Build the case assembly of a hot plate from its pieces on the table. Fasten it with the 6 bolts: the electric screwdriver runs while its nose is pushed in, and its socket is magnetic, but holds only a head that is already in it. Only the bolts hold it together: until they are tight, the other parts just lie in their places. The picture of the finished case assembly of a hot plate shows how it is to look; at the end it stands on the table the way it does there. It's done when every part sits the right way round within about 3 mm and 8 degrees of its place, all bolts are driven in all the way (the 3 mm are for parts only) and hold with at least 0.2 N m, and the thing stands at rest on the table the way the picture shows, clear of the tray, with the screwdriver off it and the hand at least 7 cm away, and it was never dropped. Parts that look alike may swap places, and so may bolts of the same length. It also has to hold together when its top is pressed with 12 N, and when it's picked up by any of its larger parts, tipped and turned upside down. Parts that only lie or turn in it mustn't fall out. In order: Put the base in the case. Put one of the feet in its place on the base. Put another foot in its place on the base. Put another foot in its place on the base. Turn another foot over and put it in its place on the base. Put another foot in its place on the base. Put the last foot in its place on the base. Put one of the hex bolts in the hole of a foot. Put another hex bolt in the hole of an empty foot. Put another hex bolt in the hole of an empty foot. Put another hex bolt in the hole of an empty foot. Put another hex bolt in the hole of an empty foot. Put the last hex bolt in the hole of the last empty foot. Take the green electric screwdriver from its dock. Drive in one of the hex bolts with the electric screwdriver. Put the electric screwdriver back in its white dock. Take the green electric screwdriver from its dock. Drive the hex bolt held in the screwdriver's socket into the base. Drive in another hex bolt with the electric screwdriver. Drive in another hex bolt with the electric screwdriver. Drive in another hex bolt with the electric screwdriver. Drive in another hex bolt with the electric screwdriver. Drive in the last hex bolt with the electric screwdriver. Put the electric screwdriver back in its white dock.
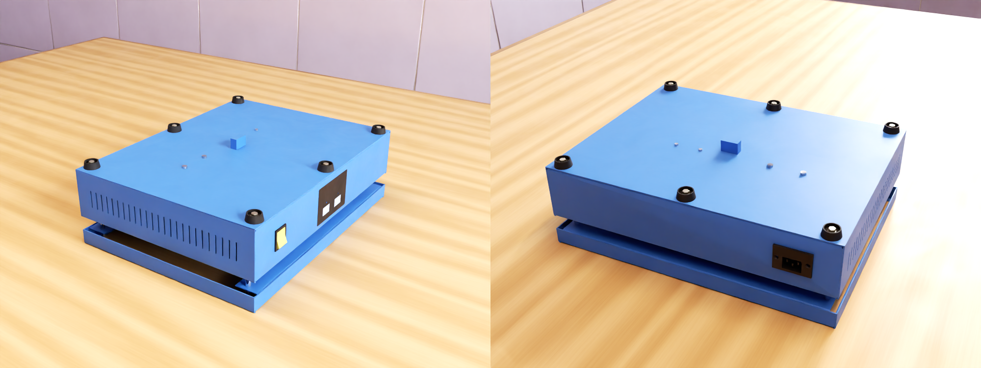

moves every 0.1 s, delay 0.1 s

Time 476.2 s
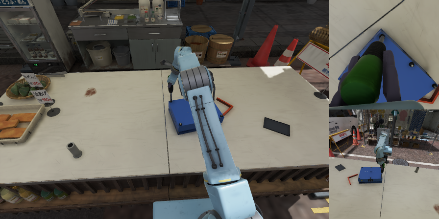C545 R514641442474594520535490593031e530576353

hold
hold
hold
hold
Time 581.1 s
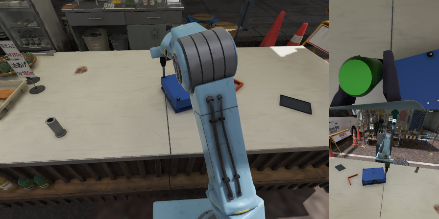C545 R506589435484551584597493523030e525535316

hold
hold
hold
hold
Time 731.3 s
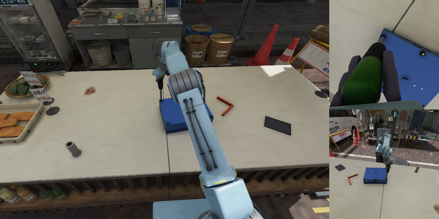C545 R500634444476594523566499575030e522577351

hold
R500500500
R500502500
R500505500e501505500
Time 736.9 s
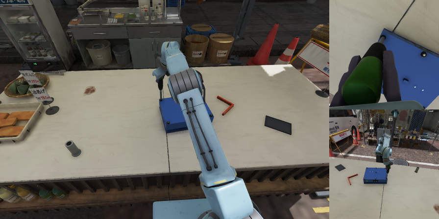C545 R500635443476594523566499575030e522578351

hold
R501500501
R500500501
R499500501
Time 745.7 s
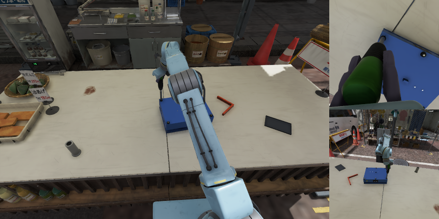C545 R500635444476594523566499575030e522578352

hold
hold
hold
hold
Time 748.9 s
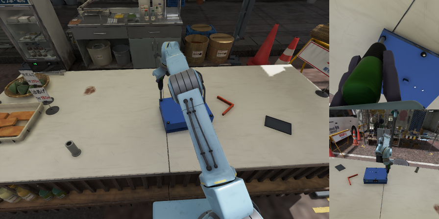C545 R500635444476595522566499575030e522578352

hold
R500497500
hold
hold
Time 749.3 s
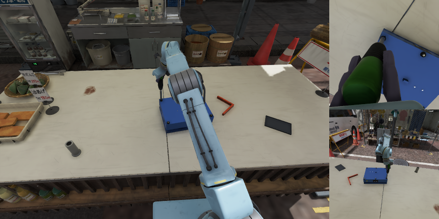C545 R500634444476594523566499575030e522578351

R500499500
hold
hold
hold
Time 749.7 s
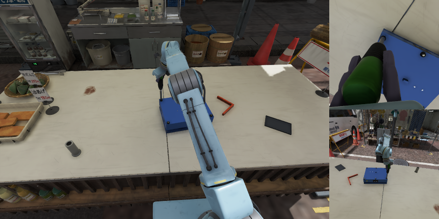C545 R500634444476594523566499575030e522578351

hold
hold
hold
hold
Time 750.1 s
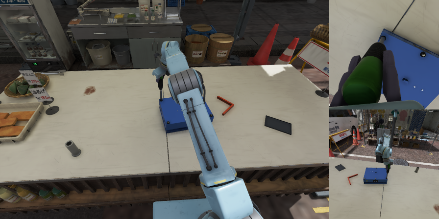C545 R500634444476594523566499575030e522578351

hold
hold
hold
hold
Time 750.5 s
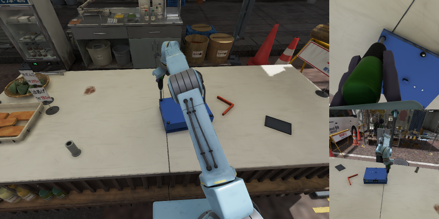C545 R500634444476594523566499575030e522578351

R500499501
R500499502
R501500502
hold
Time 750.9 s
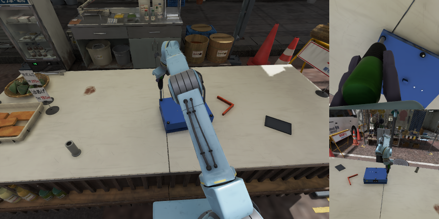C545 R500634444476594523566499575030e522579352

hold
R500499500
hold
hold
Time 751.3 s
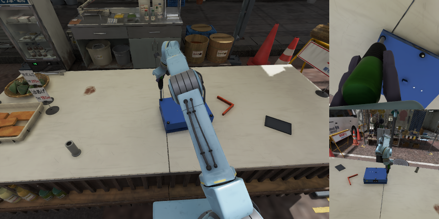C545 R500635445476594523566499575030e522579352

hold
hold
hold
hold
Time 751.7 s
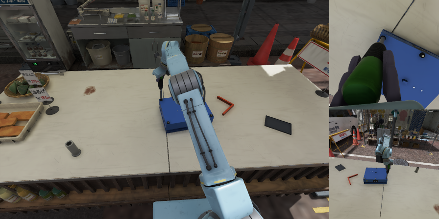C545 R500635445476594523566499575030e522579352

hold
hold
hold
hold
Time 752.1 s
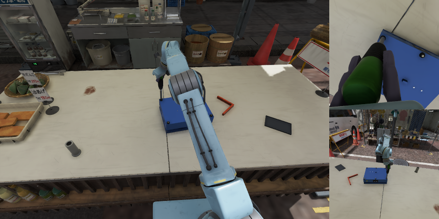C545 R500635445476594523566499575030e522579352

hold
hold
hold
hold
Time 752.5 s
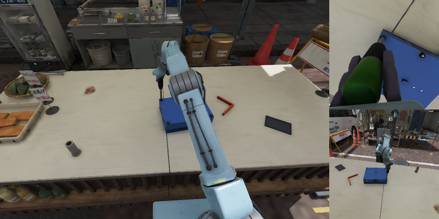C545 R500635445476594523566499575030e522579352

hold
hold
hold
hold
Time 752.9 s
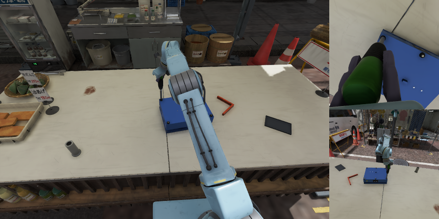C545 R500635445476594523566499575030e522579352

hold
hold
hold
hold
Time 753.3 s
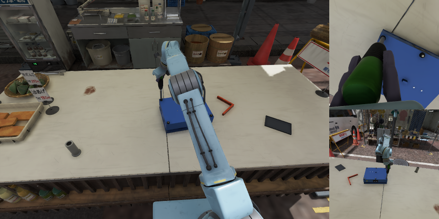C545 R500635445476594523566499575030e522579352

hold
hold
hold
hold
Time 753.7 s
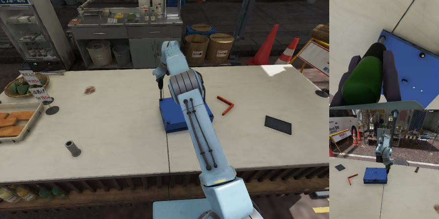C545 R500635445476594523566499575030e522579352

hold
hold
hold
hold
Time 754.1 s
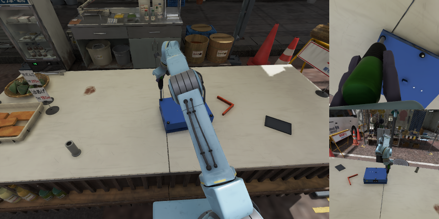C545 R500635445476594523566499575030e522579352

hold
hold
hold
hold
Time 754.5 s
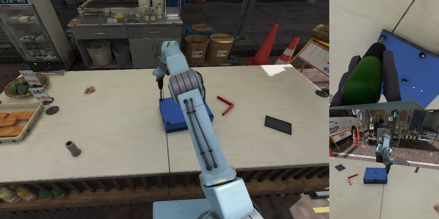C545 R500635445476594523566499575030e522579352

hold
hold
hold
hold
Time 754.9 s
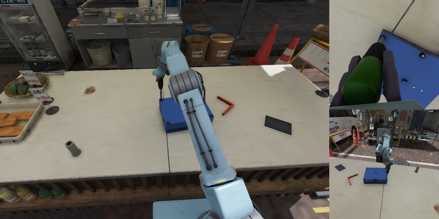C545 R500635445476594523566499575030e522579352

hold
hold
hold
hold
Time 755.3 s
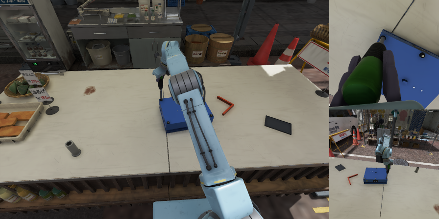C545 R500635445476594523566499575030e522579352

hold
hold
hold
hold
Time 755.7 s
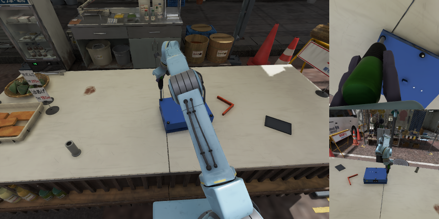C545 R500635445476594523566499575030e522579352

hold
hold
hold
R500499501
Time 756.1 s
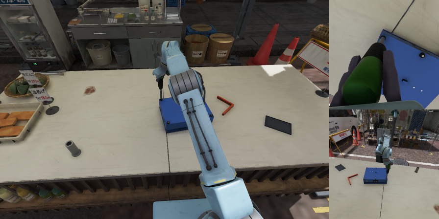C545 R500635445476594523566499575030e522579352

R501500503
R501500503
R501499502
R501499501
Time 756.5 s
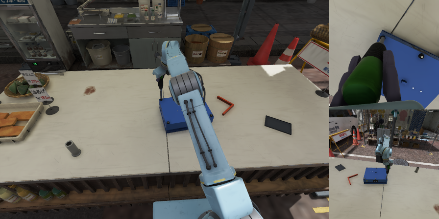C545 R500635446476594523566499575030e523581353

hold
hold
hold
R500499500
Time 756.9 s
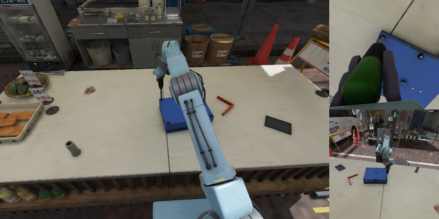C545 R501635446476594523566499575030e523581353

hold
hold
hold
hold
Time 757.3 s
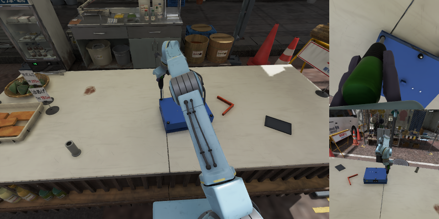C545 R501635446476594523566499575030e523582353

hold
hold
hold
hold
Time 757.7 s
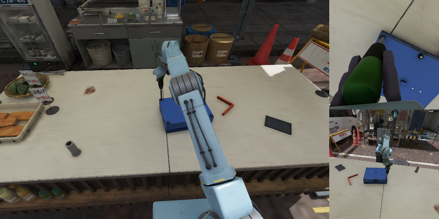C545 R501635446476594523566499575030e523582353

hold
R500499499
R500499498
R499499498
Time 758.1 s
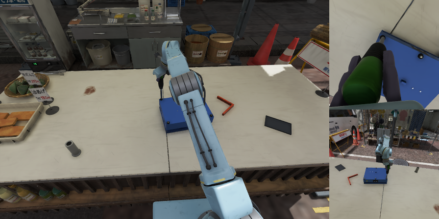C545 R501635446476594523566499575030e523581353

R499499498
hold
hold
hold
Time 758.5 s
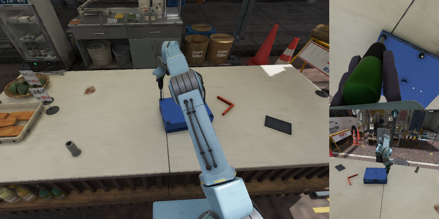C545 R500635445476594523566499575030e522580353

hold
hold
hold
hold
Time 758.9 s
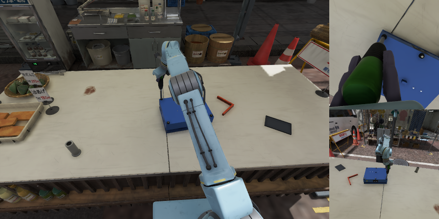C545 R500635445476594523566499575030e523580353

hold
hold
hold
hold
